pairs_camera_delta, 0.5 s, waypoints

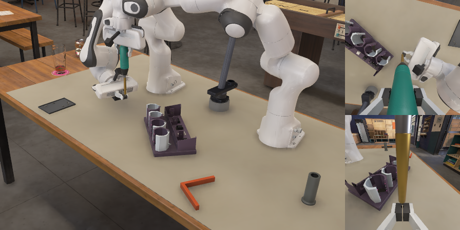R -216 -83 1809, 56 58 -59, -81 24 -54, 2. L -203 -262 1705, -3 89 46, -84 -28 47, 36. Camera 888, 4 -89 -46

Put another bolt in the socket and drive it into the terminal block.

R: position x=+0 y=-1 z=+0 rotation rx=-0.1 ry=+0.0 rz=+0.0 grip=-1 | L: position x=-1 y=+1 z=+1 rotation rx=-0.7 ry=+28.1 rz=+14.6 grip=-10
